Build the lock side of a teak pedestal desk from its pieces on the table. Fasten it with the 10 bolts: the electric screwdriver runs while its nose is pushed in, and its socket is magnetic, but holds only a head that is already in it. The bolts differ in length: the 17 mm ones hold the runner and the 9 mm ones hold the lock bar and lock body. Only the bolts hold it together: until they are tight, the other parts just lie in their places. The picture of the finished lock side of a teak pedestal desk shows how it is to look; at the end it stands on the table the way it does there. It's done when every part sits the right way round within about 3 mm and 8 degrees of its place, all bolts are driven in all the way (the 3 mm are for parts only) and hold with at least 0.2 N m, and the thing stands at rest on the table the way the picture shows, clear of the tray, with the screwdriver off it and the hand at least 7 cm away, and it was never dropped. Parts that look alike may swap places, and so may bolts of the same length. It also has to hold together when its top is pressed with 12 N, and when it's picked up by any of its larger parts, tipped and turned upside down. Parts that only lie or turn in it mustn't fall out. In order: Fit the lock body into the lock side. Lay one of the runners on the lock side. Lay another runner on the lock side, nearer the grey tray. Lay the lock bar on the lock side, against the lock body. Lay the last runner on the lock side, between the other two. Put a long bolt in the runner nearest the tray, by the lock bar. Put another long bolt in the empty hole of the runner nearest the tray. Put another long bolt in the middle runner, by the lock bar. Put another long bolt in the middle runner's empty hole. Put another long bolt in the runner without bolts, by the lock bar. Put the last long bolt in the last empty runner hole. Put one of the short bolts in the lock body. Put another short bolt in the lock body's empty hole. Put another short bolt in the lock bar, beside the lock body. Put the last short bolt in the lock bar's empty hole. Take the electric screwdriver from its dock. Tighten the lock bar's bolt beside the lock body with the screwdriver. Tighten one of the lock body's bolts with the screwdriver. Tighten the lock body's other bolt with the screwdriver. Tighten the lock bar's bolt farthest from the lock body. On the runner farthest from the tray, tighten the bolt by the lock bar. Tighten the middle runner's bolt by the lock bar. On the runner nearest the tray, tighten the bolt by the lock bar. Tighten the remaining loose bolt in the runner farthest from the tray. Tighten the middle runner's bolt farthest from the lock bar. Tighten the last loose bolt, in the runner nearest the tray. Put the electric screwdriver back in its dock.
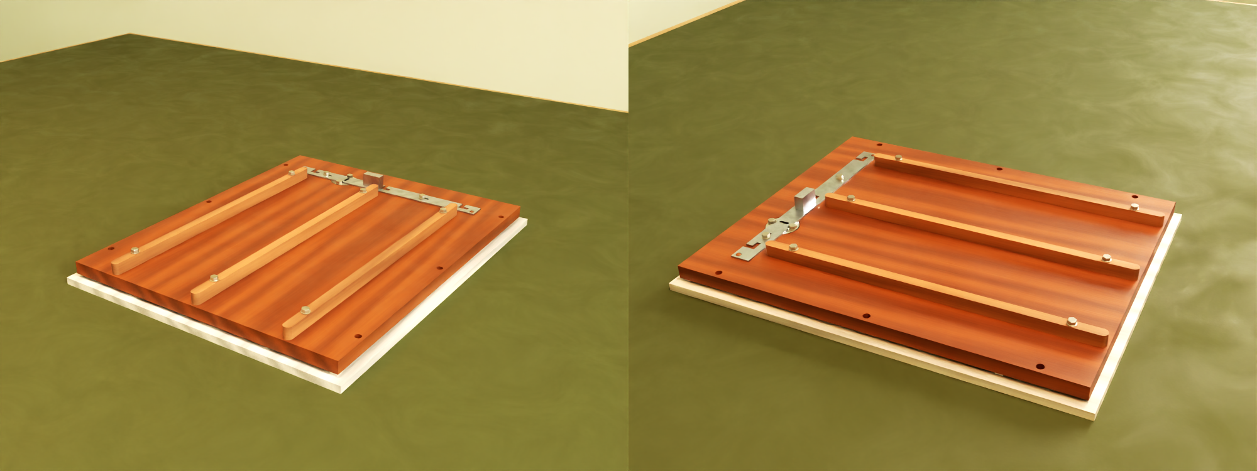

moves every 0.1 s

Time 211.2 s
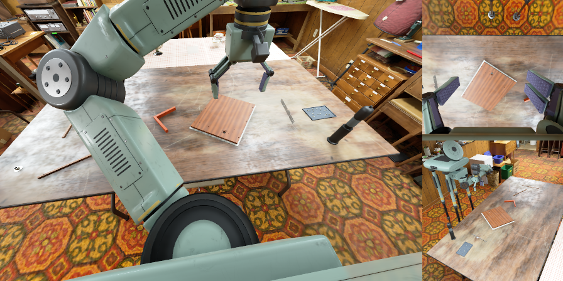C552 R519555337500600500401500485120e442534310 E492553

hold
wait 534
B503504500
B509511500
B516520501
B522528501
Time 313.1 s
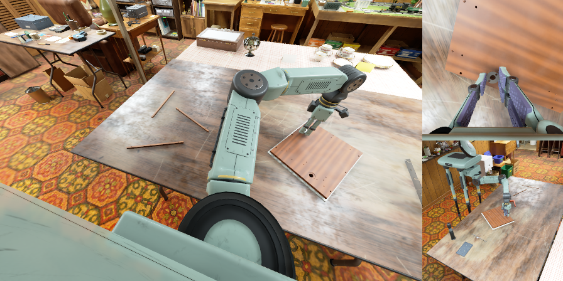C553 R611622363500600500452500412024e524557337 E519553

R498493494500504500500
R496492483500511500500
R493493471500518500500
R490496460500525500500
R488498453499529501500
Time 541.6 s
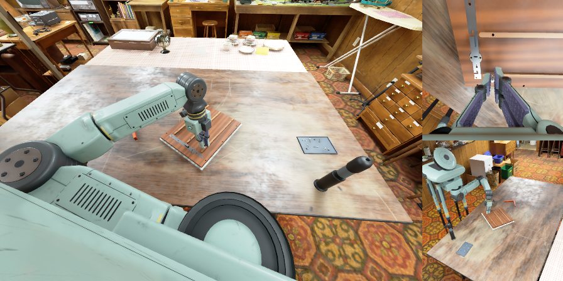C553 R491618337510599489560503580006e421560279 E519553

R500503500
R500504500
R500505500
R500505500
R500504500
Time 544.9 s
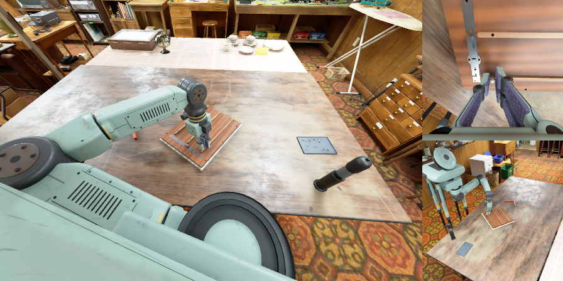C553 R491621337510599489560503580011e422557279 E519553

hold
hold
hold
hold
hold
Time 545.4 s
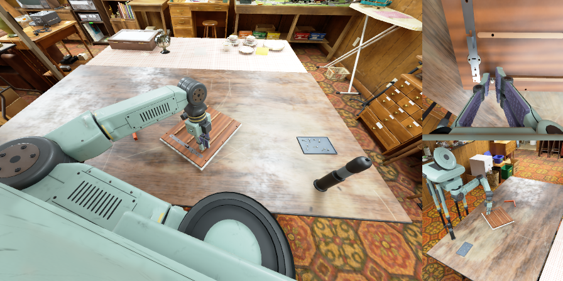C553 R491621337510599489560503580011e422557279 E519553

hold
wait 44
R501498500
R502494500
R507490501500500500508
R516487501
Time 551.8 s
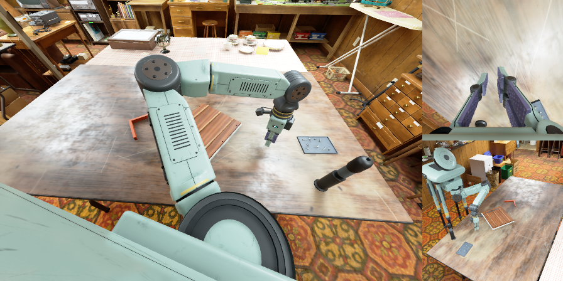C553 R563617341504600495554502584019e472545329 E519553

R549503501501498501500
R548503502501498500500
R548501502501499500500
R549500502502499501500
R549500503502498501500
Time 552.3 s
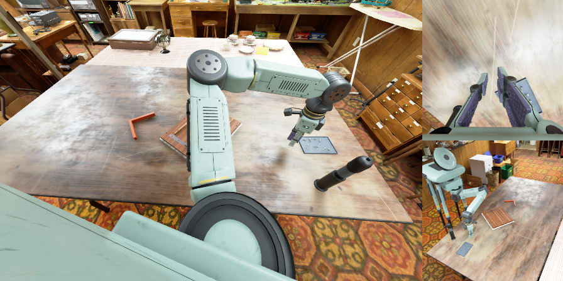C553 R589618342502600497552502586019e499545336 E519553

R548501503e548508503
R548502503502499500500
R546505502502499501500
R540508502
R531511501501499500500
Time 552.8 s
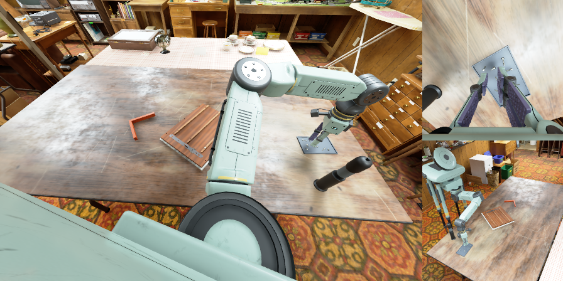C553 R614620343500600499550501587019e525550335 E519553

R519512501
R510509501
R504504501
hold
hold
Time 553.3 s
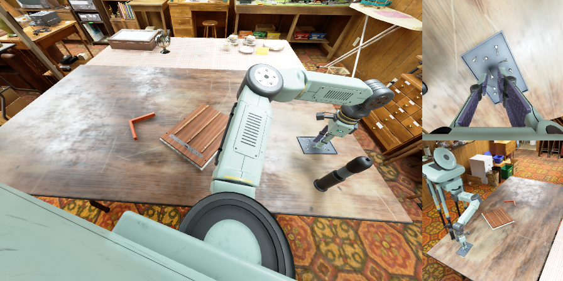C553 R619624344500600500549500587019e530552335 E519553

hold
hold
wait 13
R499501500500498500490
R498502500500494500500
R498504500500493500500
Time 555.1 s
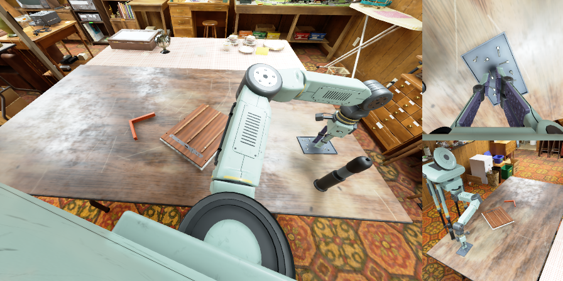C553 R619624344500600500544500590008e530552335 E519553

R499504499
R499504500
R499503500
R500503500
hold
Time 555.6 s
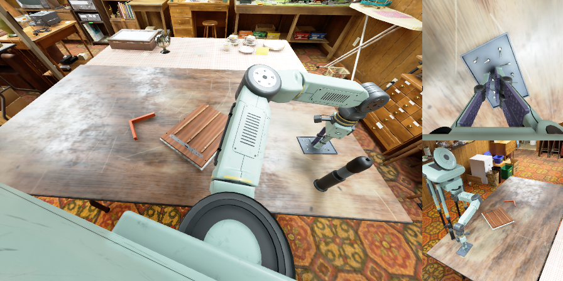C553 R618626344500600500543500590008e530553335 E519553

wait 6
R499500499
R499500498
R499499497
R500500496
R500500497
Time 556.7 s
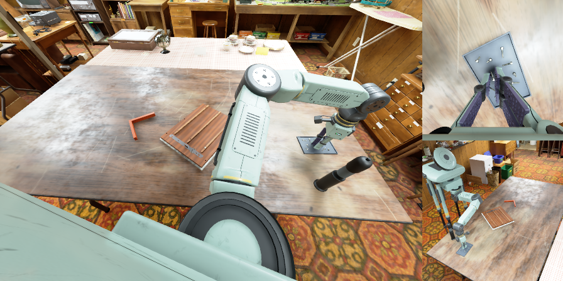C553 R618626342500600500543500590008e529553335 E519553

hold
R500499500
R500497500
R500496500
R499495500500500500511
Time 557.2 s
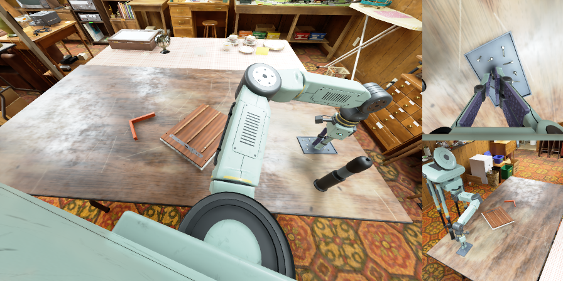C553 R618625342500600500543500590008e529552335 E519553

hold
R500498501
R500497501
R500495500500499500500
R500495500500496500500
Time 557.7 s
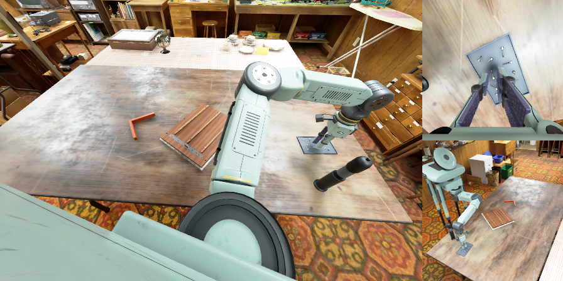C553 R618623342500600500542500591020e529551335 E519553

R500498500500493500500
R500500500500491500500
R500500499500491500500
R500500499500491500500
R501500500500491500500
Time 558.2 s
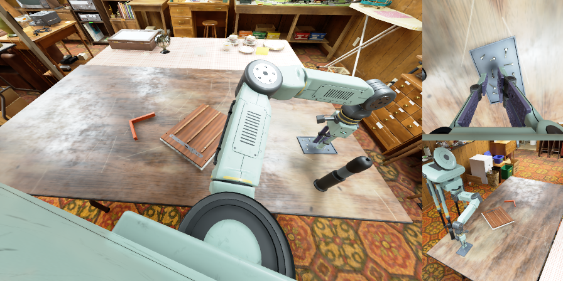C553 R618623342500600500528500596019e529550334 E519553

R501500500500493500500
R500500500
hold
hold
hold
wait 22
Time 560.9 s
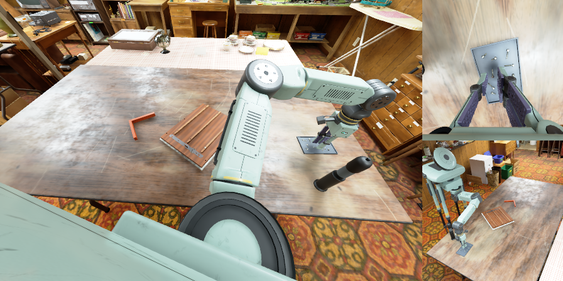C553 R618623342500600500522500597019e529550334 E519553

R500500500500500500493
R500502500500499500500
R500504500500497500500
R500506500500496500500
R499507500500497500500
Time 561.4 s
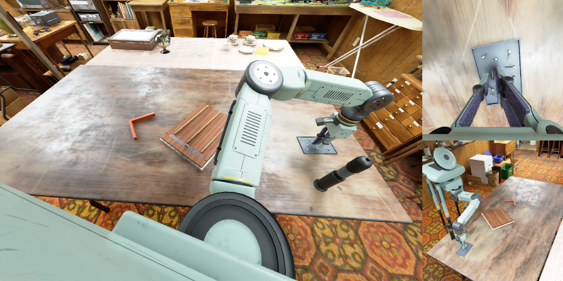C553 R618625342500600500518500598012e529550334 E519553

R499508500500498500500
R500508501
R501506500
R500505500
R500504500
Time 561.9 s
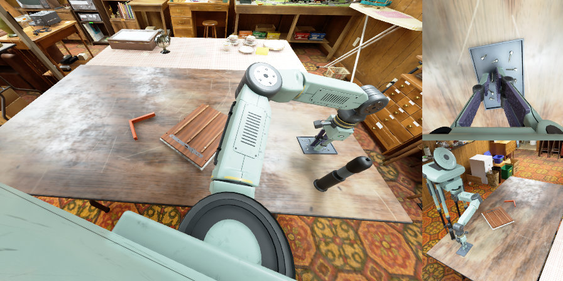C553 R618628342500600500517500599012e530552335 E519553

hold
R500503500
R500502500
hold
R500501500
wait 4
Re501493498
hold
hold
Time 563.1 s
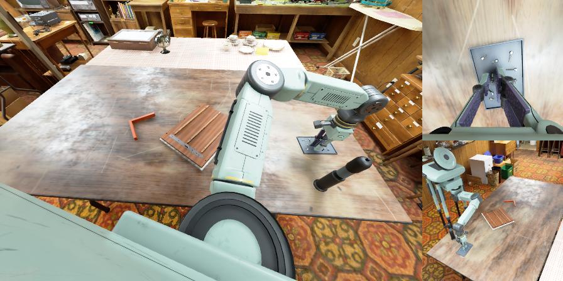C553 R618628342500600500517500599012e530550334 E519553

hold
hold
R500501500500500500494
hold
hold
R500498500
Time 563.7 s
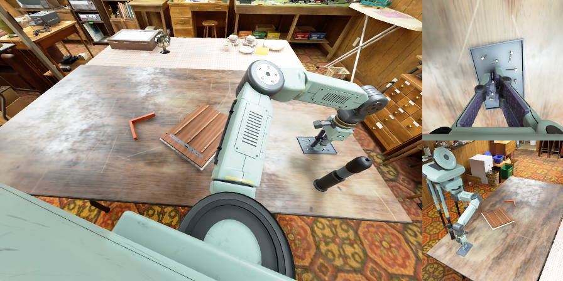C553 R618628342500600500517500599007e530550334 E519553

hold
R500501500
hold
hold
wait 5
R500499500
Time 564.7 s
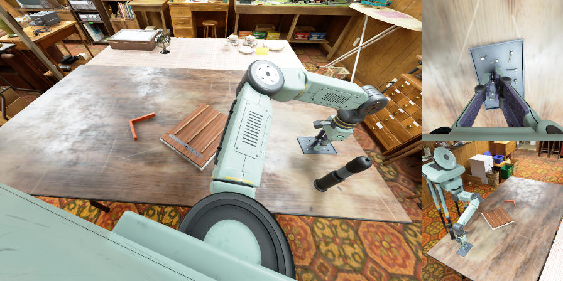C553 R618628342500600500517500599006e530550334 E519553

R500496500
R496491502
R490486505500501500500
R480485509500503500500
R469489513500506500500
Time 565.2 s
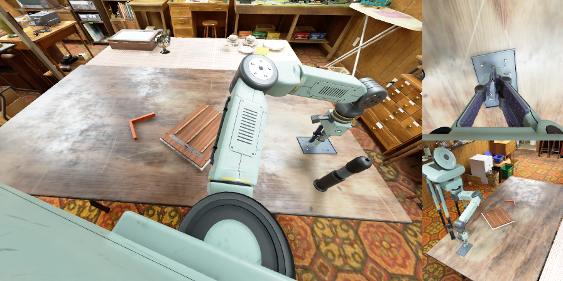C553 R612622345500600500520500598006e525547334 E519553

R460493517499507500500
R455495519499507500500
R455497518500507501500
R455498519500508501500
R455498520500508500500
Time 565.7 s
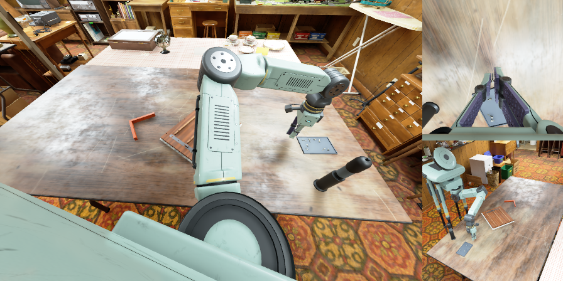C553 R588620354500600500534500594006e504544335 E519553

R454498520500508500500
R455497520500507501500
R455496520499507501500
R456496520499508500500
R455496520500508500500e465504491
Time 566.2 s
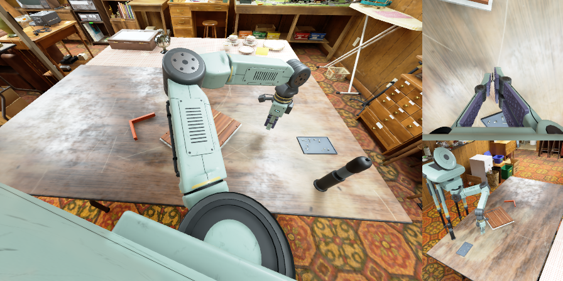C553 R564618365501600499547500588006e483543332 E519553

R455496520500507501500
R454497520500507501500
R456497520500507500500
R457499519500507500500
R463503517500506501500
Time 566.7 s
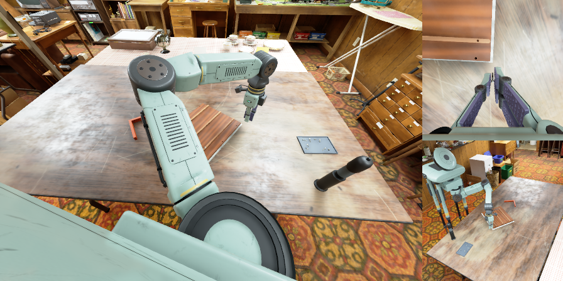C553 R543616374501600500557500582006e467544326 E519553

R472509513500504501500
R480512509
R490510505500501500500
R495507503
hold
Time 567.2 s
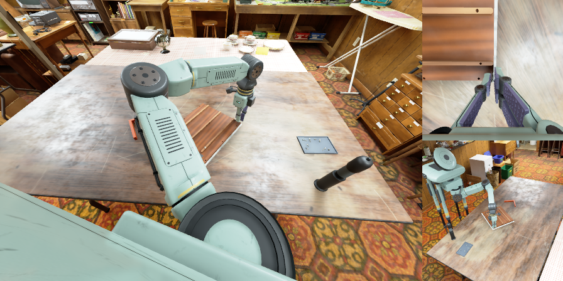C553 R533621378500600499560500580006e462547325 E519553

hold
hold
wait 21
R500501500500499500500
R500504499500498500500
R501505499500497500500
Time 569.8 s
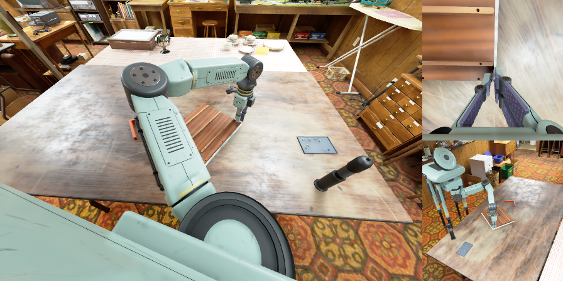C553 R533622378500600499559500581006e462548325 E519553

R501505499
R500505500
R500504500
R500503500
hold
